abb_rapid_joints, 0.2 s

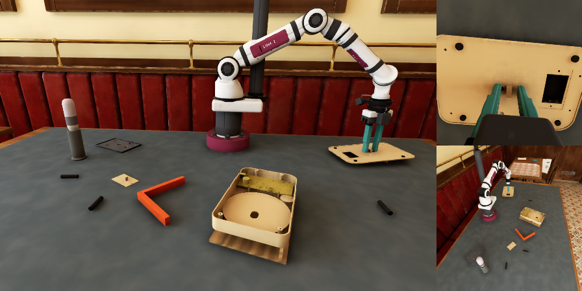R joints -80 55 75 -13 55 54, 83 502 35, -2 6 -100, 17 -98 -6, 25. Camera 898 12 334, -93 -5 -35, -6 100 1
MoveAbsJ [-79.9,55.3,74.9,-12.8,54.6,54.2], vmax, fine, tool0;
g_MoveTo 24.5;

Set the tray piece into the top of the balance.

MoveAbsJ [-79.9,55.5,75.2,-12.5,53.8,54.2], vmax, fine, tool0;
